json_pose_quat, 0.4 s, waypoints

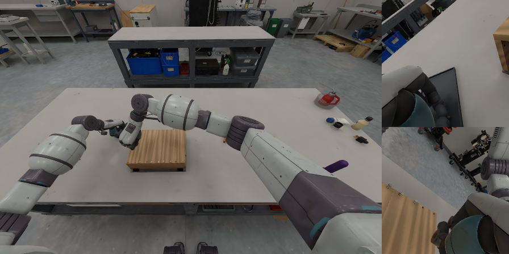R 543 321 131, 14 37 -92, -92 39 2, 0, tips 47 80 126, 30 52 79, 8 50 81. L 703 478 1, -2 0 -100, -93 36 2, 0, tips 25 -49 132, 28 -67 134, 9 -55 80. Base. Head 0 50. Camera 174 -1 712, 64 0 -77, 0 -100 0
{"right": {"position": [0.543, 0.321, 0.131], "rotation": [0.166, -0.539, 0.817, 0.119], "gripper": 0.000, "thumb": [0.047, 0.080, 0.126], "index": [0.030, 0.052, 0.079], "middle": [0.008, 0.050, 0.081]}, "left": {"position": [0.703, 0.478, 0.001], "rotation": [0.007, 0.566, -0.825, -0.006], "gripper": 0.000, "thumb": [0.025, -0.049, 0.132], "index": [0.028, -0.067, 0.134], "middle": [0.009, -0.055, 0.080]}, "base": [0.000, 0.000, 0.000], "head": [-0.001, 0.874]}

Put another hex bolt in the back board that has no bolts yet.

{"right": {"position": [0.544, 0.321, 0.131], "thumb": [0.047, 0.080, 0.127], "index": [0.030, 0.052, 0.080]}, "left": {"position": [0.703, 0.477, -0.003], "rotation": [-0.001, 0.566, -0.825, 0.005], "thumb": [0.025, -0.051, 0.132], "middle": [0.009, -0.055, 0.081]}}
